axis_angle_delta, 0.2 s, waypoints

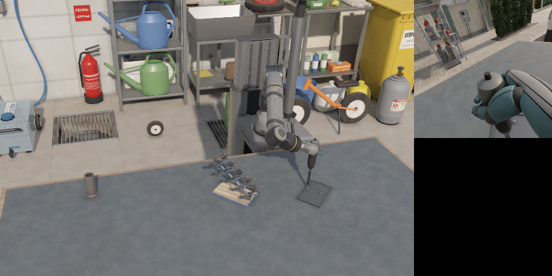R 469 14 933, -55 66 -52, 80 59 -10, 1, tips 12 31 103, 18 45 104, 4 42 103. Base. Camera 1722 -810 1843, -82 25 -52, 28 96 1

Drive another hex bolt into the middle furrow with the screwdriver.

position: 0.2 0.0 0.0; rotation: -0.73 -0.68 0.00 0.2; gripper: 0.0; thumb: 0.1 0.4 -0.1; index: 0.0 -0.2 -0.1; middle: 0.0 0.0 0.0
base: 0.0 0.0 0.0
